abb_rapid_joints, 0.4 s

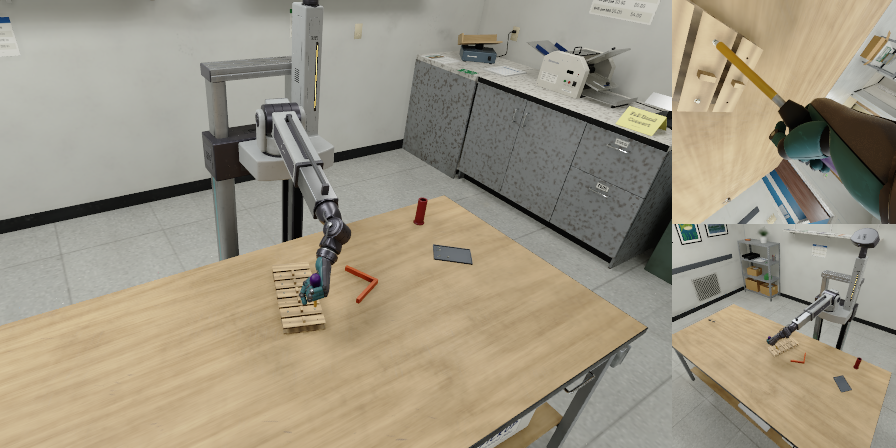R joints 10 79 152 -51 -48 -35, 729 -279 911, -7 -94 -34, 84 13 -53, 0, tips 35 65 102, 19 32 74, 5 29 74, -8 26 68, -20 28 67. Torso joints 675. Base. Camera 1591 -749 1815, -69 47 -55, 53 85 6
MoveAbsJ [10.3,78.5,152.4,-51.1,-48.4,-34.7], vmax, fine, tool0;
g_MoveTo 0.0;
Set_thumb [35.1,65.4,101.6];
Set_index [19.3,31.5,73.6];
Set_middle [5.4,28.9,73.9];
Set_ring [-8.3,25.9,68.3];
Set_little [-19.9,27.7,67.0];
Set_torso [675.0];
Set_base [0.0,0.0,0.0];

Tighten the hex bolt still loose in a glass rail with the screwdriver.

MoveAbsJ [10.2,78.5,132.1,-61.7,-51.4,-22.8], vmax, fine, tool0;
Set_thumb [34.2,67.6,100.2];
Set_index [20.2,30.6,67.2];
Set_middle [5.4,28.7,73.7];
Set_ring [-8.3,25.4,64.4];
Set_little [-17.9,28.5,53.8];
